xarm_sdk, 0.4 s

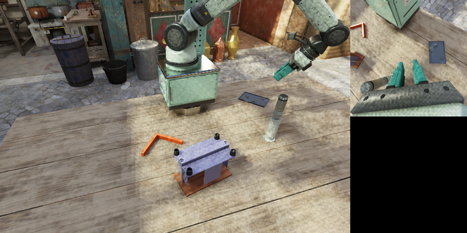R 239 326 239, -38 -42 -82, -73 68 -1, 25. Camera 873 -291 618, -77 20 -60, 27 96 -3
arm.set_servo_cartesian([238.7, 326.4, 238.8, -179.4, -34.7, -133.1])
arm.set_gripper_position(226)

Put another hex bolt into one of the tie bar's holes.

arm.set_servo_cartesian([171.0, 382.2, 193.7, -179.5, -47.5, -140.0])
arm.set_gripper_position(253)
